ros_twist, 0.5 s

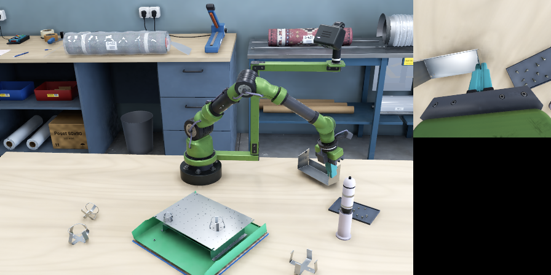R 75 506 68, -16 20 -97, 77 64 0, 1. Camera 1553 246 907, -90 -13 -42, -12 99 -4

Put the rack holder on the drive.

twist: {linear: {x: 0.119, y: -0.102, z: 0.089}, angular: {x: 0.00, y: 0.01, z: 0.78}}
gripper: {position: 0.000}
